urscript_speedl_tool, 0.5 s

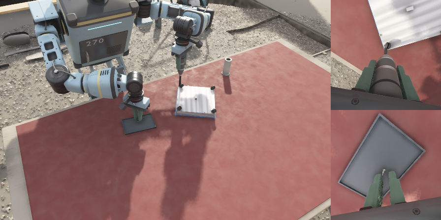R -124 882 859, 0 100 0, -92 0 40, 13. L 83 745 1093, 0 100 -1, -59 -1 -81, 36. Base. Camera 909, 0 70 72, 100 -1 0

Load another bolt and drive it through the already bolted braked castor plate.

speedl(in_tool([0.000, 0.000, 0.000, 0.00, 0.00, 0.00]), a=5) # right
rq_move(225) # right
speedl(in_tool([0.000, 0.000, 0.000, 0.00, 0.00, 0.00]), a=5) # left
rq_move(253) # left
set_base([0.000, 0.000, 0.000])
